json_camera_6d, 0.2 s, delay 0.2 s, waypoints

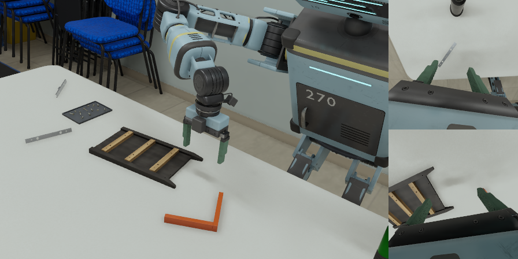R 26 57 1121, -8 86 50, 78 37 -51, 110. L 471 166 839, -8 86 50, -57 -45 68, 70. Base. Camera 1461, 8 -86 -50
{"right": {"position": [0.026, 0.057, 1.121], "rotation": [0.620, -0.353, 0.700, 0.780, 0.369, -0.505], "gripper": 0.110}, "left": {"position": [0.471, 0.166, 0.839], "rotation": [-0.814, 0.231, -0.533, -0.574, -0.454, 0.681], "gripper": 0.070}, "base": [0.000, 0.000, 0.000]}

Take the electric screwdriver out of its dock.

{"right": {"position": [0.026, 0.057, 1.121], "rotation": [0.608, -0.357, 0.709, 0.790, 0.364, -0.494], "gripper": 0.110}, "left": {"position": [0.443, 0.124, 0.772], "rotation": [-0.844, 0.208, -0.495, -0.531, -0.460, 0.711], "gripper": 0.070}, "base": [0.000, -0.001, 0.000]}
